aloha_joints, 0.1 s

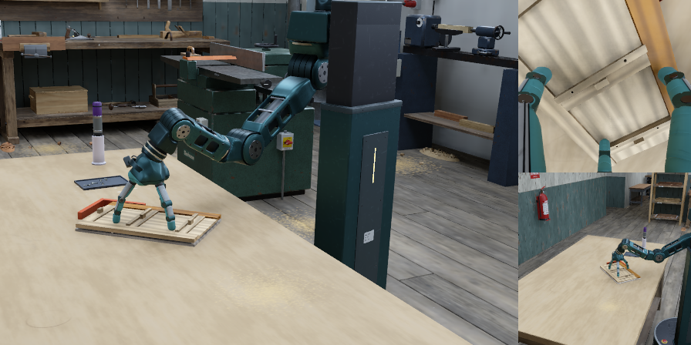R joints -95 51 67 -24 -88 -152, 78 579 34, 4 -7 -100, -51 -86 4, 148, tips 0 -84 153, 73 42 152, -73 42 152. Torso joints 486. Base. Camera -1281 1561 593, 68 -68 -26, -70 -71 3
[-1.658, 0.894, 1.169, -0.412, -1.532, -2.644, 1.00, 0.000, -0.084, 0.153, 0.073, 0.042, 0.152, -0.073, 0.042, 0.152, 0.486, 0.000, 0.000, 0.000]

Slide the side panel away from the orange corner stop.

[-1.663, 0.912, 1.117, -0.416, -1.499, -2.625, 1.00, 0.000, -0.084, 0.153, 0.073, 0.042, 0.152, -0.073, 0.042, 0.152, 0.486, 0.000, 0.000, 0.000]
